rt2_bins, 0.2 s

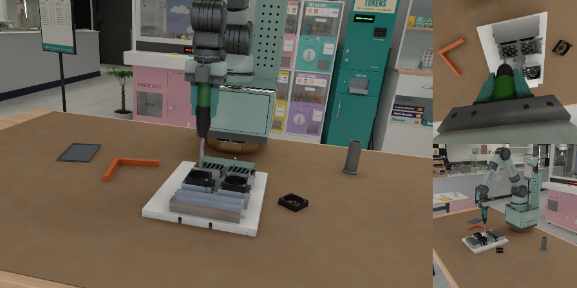R 371 -36 214, 0 0 -100, 1 100 0, 37. Camera 1210 152 428, -93 -17 -33, -20 98 7

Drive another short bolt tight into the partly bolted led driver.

0 127 128 132 128 128 128 254
